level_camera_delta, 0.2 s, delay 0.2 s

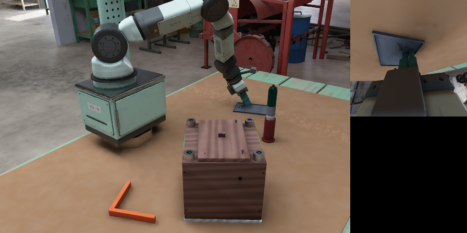R 300 614 1346, 47 88 6, -14 0 99, 6. Camera 634, -2 45 89, 100 4 0

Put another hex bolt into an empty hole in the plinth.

R498487493500504500494
